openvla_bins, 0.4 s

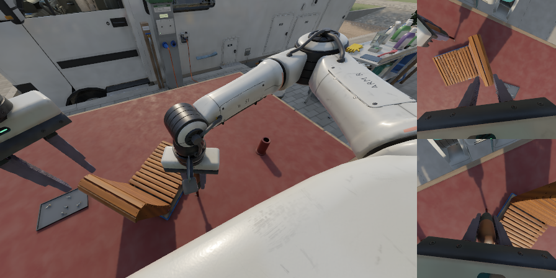R -40 142 445, 0 64 77, -100 -4 3, 33. L -285 79 301, 0 64 77, -54 64 -54, 40. Base. Head -25 50. Camera 550, 0 -64 -77

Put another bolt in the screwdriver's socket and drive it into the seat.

128 123 122 128 128 128 0 128 128 128 128 128 128 80 128 128 128 128 128
